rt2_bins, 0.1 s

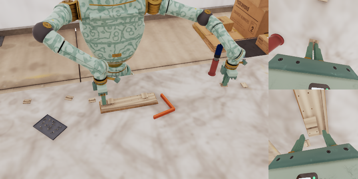R 472 -129 814, 0 1 -100, 100 -1 0, 61. L 492 584 802, 0 -1 -100, 99 -16 0, 6. Base. Camera 1366 -161 1711, -71 16 -69, 22 98 0

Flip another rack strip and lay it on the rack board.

0 127 130 131 139 129 121 121 127 114 131 118 128 126 255 128 128 128
